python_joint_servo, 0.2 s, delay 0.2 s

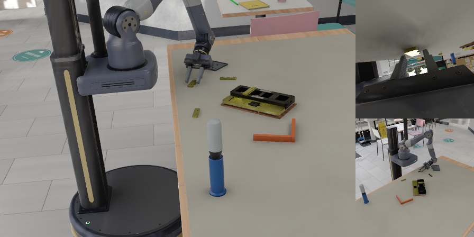R joints -34 68 93 -26 72 -10, 322 63 16, -35 -74 -57, 91 -42 0, 40. Torso joints 513. Base. Camera 230 -1797 763, 1 90 -44, 100 -5 -8
arm.servo_j([-0.592, 1.189, 1.620, -0.456, 1.254, -0.179])
arm.gripper.move(0.040)
torso.move(0.513)
base.move(0.000, 0.000, 0.000)

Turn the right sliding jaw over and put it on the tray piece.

arm.servo_j([-0.593, 1.189, 1.620, -0.455, 1.256, -0.179])
arm.gripper.move(0.002)
